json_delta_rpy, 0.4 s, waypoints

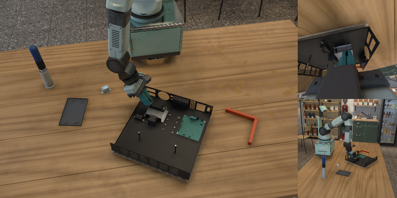R 373 -81 67, 24 44 -87, -85 53 3, 6. Camera 1050 -164 892, -64 8 -76, 15 99 -2

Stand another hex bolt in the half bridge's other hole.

{"arm": {"position": {"x": -0.2, "y": -0.1, "z": -1.7}, "rotation": {"roll": -0.1, "pitch": -0.1, "yaw": -0.1}}}
